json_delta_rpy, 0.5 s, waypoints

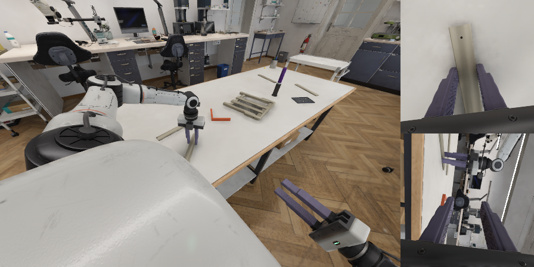R 451 82 899, 0 100 -1, 0 1 100, 46. L 387 529 776, 0 0 -100, 69 -73 0, 33. Base. Head 55 42. Camera 118 69 1316, 43 61 -67, 82 -57 0

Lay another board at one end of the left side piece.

{"right": {"rotation": {"roll": 0.1, "pitch": 0.0, "yaw": 0.0}}, "left": {"position": {"x": -3.1, "y": 46.9, "z": 46.9}, "rotation": {"roll": 0.2, "pitch": -0.2, "yaw": 14.9}, "grip": 0.21}, "base": {"forward": 0.1, "left": 0.0, "turn_left": 0.0}}
